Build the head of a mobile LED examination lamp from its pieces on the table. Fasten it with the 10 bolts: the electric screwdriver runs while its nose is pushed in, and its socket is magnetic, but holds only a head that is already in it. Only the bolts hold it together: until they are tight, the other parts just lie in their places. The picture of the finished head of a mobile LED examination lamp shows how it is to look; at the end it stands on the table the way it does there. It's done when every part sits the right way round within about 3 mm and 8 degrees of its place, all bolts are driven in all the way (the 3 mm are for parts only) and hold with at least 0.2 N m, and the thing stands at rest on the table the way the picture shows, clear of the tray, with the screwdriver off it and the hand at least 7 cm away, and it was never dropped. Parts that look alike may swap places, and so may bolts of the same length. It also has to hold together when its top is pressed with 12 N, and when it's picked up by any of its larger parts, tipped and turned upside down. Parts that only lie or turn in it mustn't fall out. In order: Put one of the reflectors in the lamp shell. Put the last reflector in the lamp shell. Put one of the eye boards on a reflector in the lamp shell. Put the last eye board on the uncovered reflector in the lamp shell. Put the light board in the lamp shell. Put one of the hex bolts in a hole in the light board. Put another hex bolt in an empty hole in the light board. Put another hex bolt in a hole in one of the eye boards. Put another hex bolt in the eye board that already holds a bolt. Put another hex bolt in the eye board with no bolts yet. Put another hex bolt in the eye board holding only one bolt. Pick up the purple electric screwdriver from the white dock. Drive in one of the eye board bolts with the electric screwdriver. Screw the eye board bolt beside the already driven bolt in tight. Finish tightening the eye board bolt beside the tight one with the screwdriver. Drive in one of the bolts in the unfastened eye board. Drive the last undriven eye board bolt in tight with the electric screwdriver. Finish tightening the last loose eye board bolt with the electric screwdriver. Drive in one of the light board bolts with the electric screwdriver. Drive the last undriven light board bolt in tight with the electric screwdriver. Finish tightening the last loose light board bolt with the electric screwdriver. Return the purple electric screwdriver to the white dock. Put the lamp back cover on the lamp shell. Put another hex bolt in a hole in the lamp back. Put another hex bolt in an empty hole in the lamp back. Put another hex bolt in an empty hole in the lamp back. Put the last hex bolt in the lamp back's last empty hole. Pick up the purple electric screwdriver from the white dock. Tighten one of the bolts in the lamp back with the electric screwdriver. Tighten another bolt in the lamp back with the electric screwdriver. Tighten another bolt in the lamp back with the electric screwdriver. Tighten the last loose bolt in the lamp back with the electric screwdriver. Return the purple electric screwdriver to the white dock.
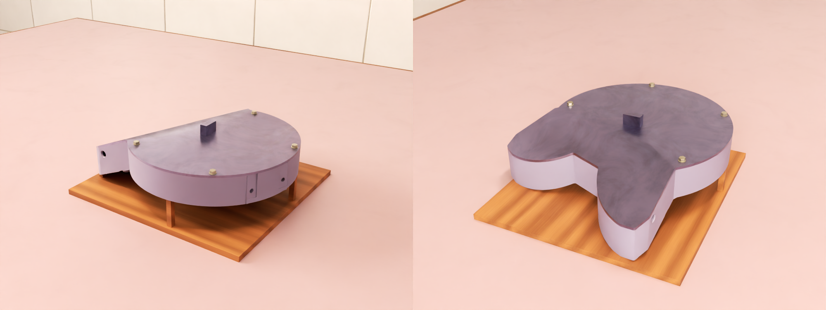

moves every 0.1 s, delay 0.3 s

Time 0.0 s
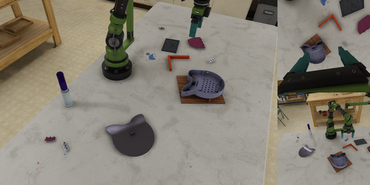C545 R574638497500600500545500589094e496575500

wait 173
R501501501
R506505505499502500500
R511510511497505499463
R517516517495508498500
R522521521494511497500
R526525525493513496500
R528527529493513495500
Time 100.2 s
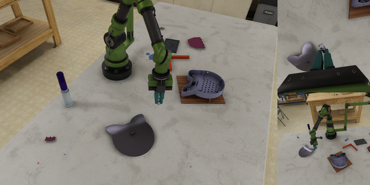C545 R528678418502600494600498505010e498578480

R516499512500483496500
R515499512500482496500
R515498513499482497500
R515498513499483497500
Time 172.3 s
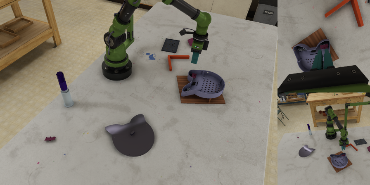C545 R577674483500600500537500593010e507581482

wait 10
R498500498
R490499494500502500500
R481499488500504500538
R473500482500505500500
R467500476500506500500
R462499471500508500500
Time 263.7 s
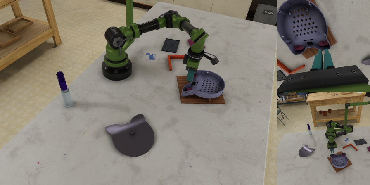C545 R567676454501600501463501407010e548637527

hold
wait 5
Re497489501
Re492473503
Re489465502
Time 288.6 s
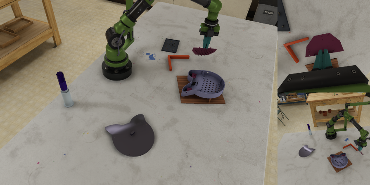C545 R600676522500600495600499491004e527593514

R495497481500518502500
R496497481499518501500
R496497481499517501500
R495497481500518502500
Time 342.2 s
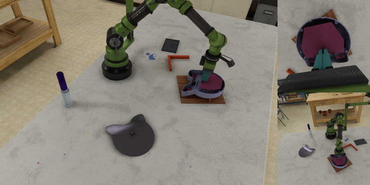C545 R588686462498600504462503407005e531596501

R501505500
R500503500
R500502500
hold
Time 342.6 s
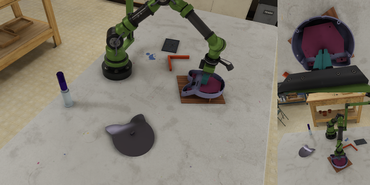C545 R588691462497600503463502407005e533598501

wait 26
R500500500
hold
R499499499
R499499499499500500500
hold
hold
hold
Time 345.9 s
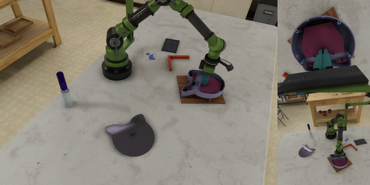C545 R588691462497600503463502407005e534598501

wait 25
R500500501
hold
hold
hold
hold
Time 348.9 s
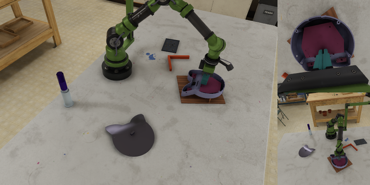C545 R588691462497600502463501407005e533598501

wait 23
R500501500500500500514
R500501500500500500508
R500500500
hold
hold
hold
hold
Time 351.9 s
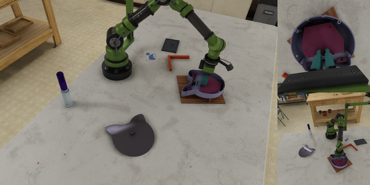C545 R588691462497600502463501407019e533598501

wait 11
R500497500
R500492500
R500486500
R499482501
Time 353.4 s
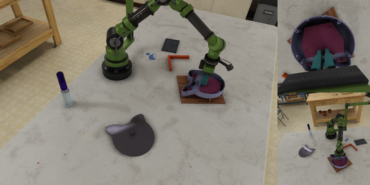C545 R588691462497600502463501407013e533598501

R499482500
R499483500
R499488500
hold
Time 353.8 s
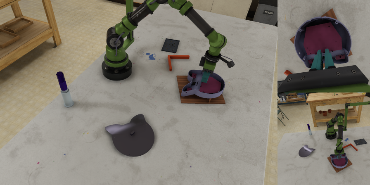C545 R588685462497600502463501407013e531596501

hold
R500500500
hold
hold
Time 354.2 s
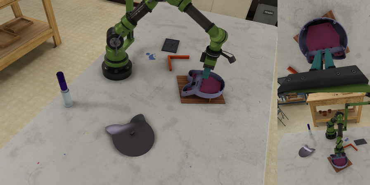C545 R588680462497600502463501407013e530594502

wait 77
R499500501
R497500510500496500500
R494501520500492499500
R491502530500488498500
R488503536501484498500
R486504539501482498500
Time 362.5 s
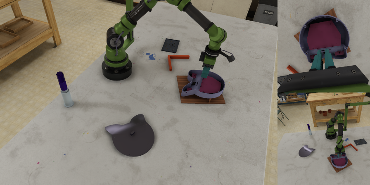C545 R587680466497600502467501406013e529593502

R485503539500482498500
R486503540500482498500
R487503541501482498500
R486503541501482499500
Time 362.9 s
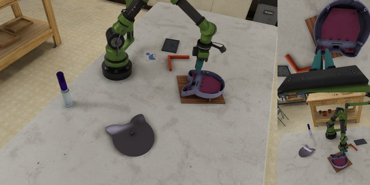C545 R581682481500600502490502400013e521587508

R486503542501482499500
R486502542501482498500
R486501542501482498500
R487502543501482498500e488494500
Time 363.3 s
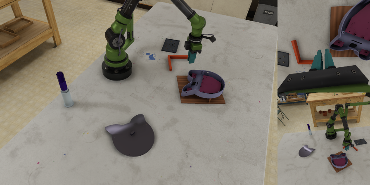C545 R576683497502600503515503401013e513582512

R487503544501482498500
R487503543501482498500e493497499
R486503542501482498500
R486503541501482498500e497499500
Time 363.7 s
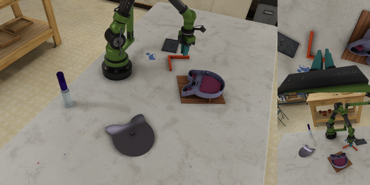C545 R570684518505600505545502411013e506580514

R486503542501482498500
R486502541502482498500e500500502
R485502541502482498500
R487502537501484499500
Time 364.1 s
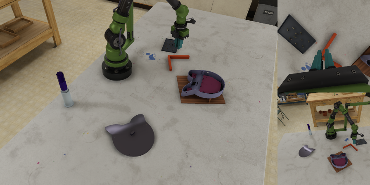C545 R564686537506600507568501427013e504579514

R489502533501486499500e505503503
R491502526501489499500
R493501518501492499500
R496501511
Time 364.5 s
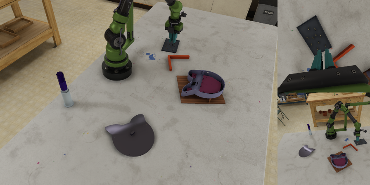C545 R558687554506599510584501446013e504579517

hold
R500500500
hold
hold
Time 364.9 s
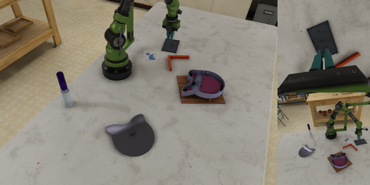C545 R556687561506599512589500455013e505580518

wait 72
R501500500495499502500e507504503
R503499500489497505500
R505499500485496506500e518512512
R505499501484495507500
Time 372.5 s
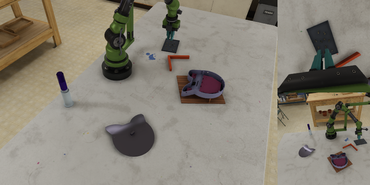C545 R556687561506599511589500455013e505580518

R504501500485497507500e522517513
R503505500486498506500
R502511500492499503500e516514509
R500514500497499501500
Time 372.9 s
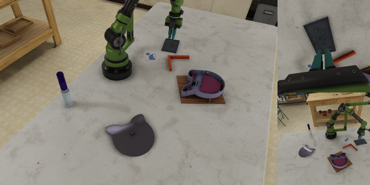C545 R558687561496599489592500461013e512585523

R500510499
hold
hold
hold
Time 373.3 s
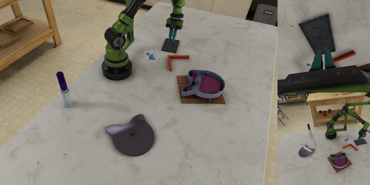C545 R558691561491597478593500462013e519591526

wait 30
R500502500495500502500
R500505499489501505500e514517512
R499507499485501506500e519524514
R499507498484500506500
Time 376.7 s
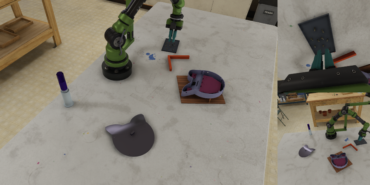C545 R558692561492597479593500462013e519591527

R499508498484500506500e516528518
R499511497486500506500e517529514
R499513496491500504500e514523507
R499513496496500502500e511514500
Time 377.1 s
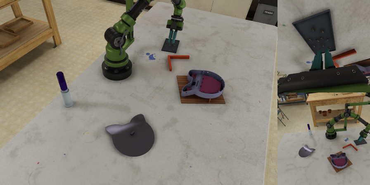C545 R558694561484591463592500461013e526600533

R499510497
R499506498
R499504499
R499504499
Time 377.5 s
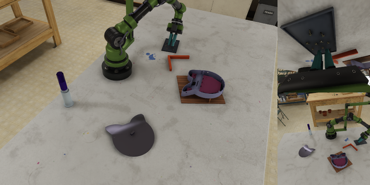C545 R558699559478582447592500461013e532610536

hold
hold
hold
hold
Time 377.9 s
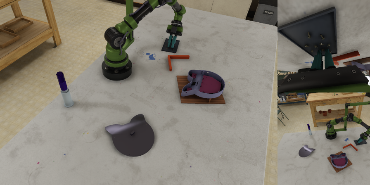C545 R557701559478582447592500461013e533611536

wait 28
R499500499
hold
hold
R500500500500500500494
hold
hold
hold
hold
hold
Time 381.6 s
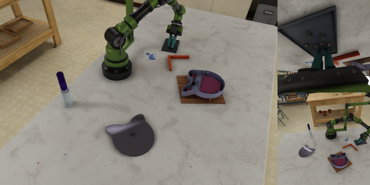C545 R557701558478582447592500461013e533610536

hold
R500500500500500500497
hold
hold
hold
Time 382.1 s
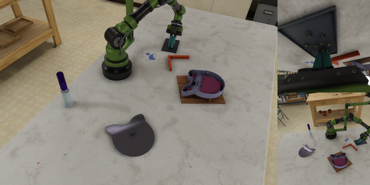C545 R557701558478582447592500461006e533610536

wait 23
R500497500
R500489501
R499480500501500500500
R498472497504500499500e493479484
R498471492508501499500
R499478487513501498500
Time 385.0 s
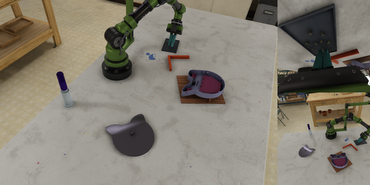C545 R557698559478582448592500461006e532609536

R499486483516501497500
R498493482516501496500
R498496481516501496500
R498497479516501495500
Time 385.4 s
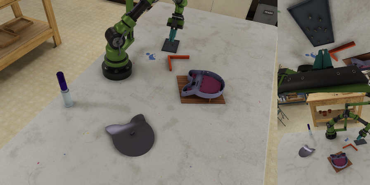C545 R556687554480590461592504461006e528598525

R497497474516501494500
R497496467515501493500
R497495461514501493500
R498495457512500494500
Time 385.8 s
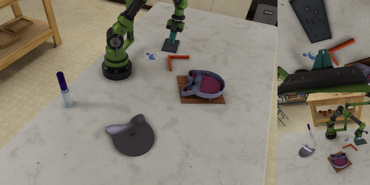C545 R555685545487598484592506461006e519586510

R499496456511500496500
R500496458513500496500
R500496463515500496500
R500498470515500495500
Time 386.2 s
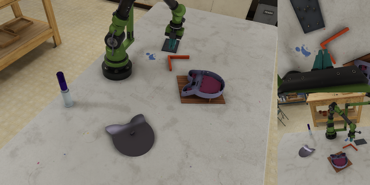C545 R554683528497600505592505461006e504577498

R498499476515500494500
R496499480515501493500
R496499483515501492500e491501484
R496501484515500491500
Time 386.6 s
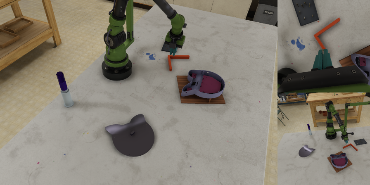C545 R554682514503597524592507462006e494575492

R496506484515500491500
R496512486514501491500
R497518488512501492500
R497524492507501494500
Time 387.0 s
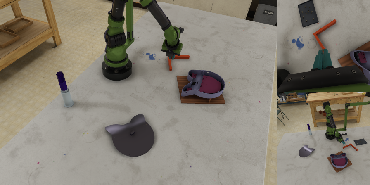C545 R551683505516586548592504462006e490575485

R499526496503500497500
R499522498
R500515499500500500500
R500507500
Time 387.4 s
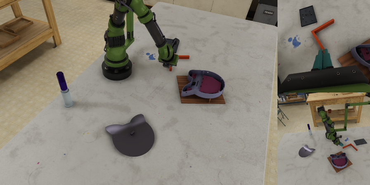C545 R550691500526576560592499461006e492582468

hold
hold
hold
hold
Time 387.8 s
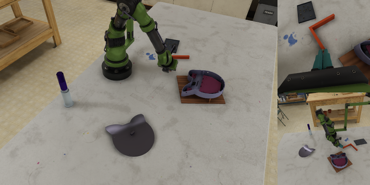C545 R550697500526575561592500461006e495587460

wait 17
R500501500
R501504500
R501506500
R501505500
R501504500
R500503500
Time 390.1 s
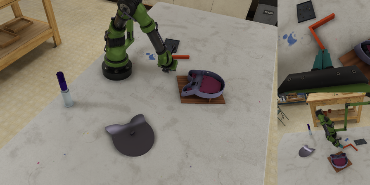C545 R550698500526575561592500461006e496587459

R499502500
hold
hold
R500502500
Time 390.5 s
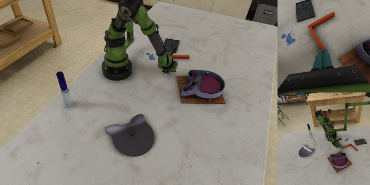C545 R551699500526575561592500461006e497589458

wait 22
R500501499500500500509
hold
hold
hold
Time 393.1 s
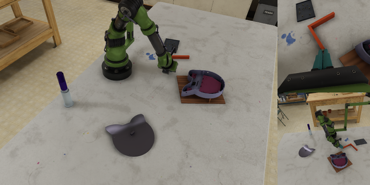C545 R551699500526575561592500461006e497589457

hold
hold
hold
hold
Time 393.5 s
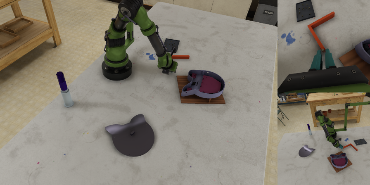C545 R551700500526575561592500461015e497589457

R500500500499500500500
R499500500494500502500
R499499500490500505500
R499499499486500506500
R500498499484500507500
R500498499484500507500
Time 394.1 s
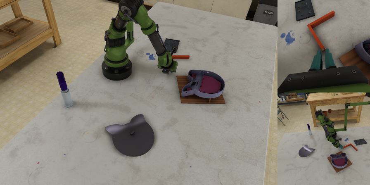C545 R550700500525577558592499461015e497588460

R500498499484500507500
R499498500483500507500
R500497500483500507500
R501497500484500507500
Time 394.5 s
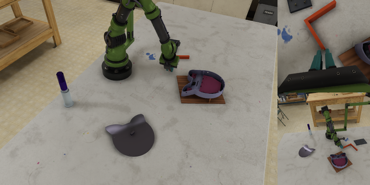C545 R550699499516591539592500461015e500580477

R500498500484500507500
R499498499483500507500
R500497499483501506500
R500498500485501506500
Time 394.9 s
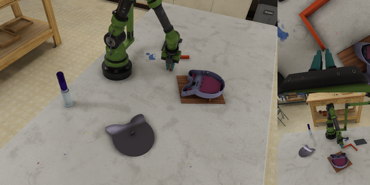C545 R550698499506599515592500461015e502577491

R500498500486500506500
R500498500488500505500
R500499500491500503500
R500500500495500502500
